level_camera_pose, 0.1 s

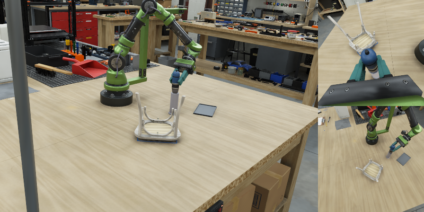R 108 428 1452, -43 59 -69, -84 1 54, 35. Camera 596, 2 36 93, 100 -6 0
R527607613457559431416501554035

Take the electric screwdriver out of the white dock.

R527607613457559432416501554025
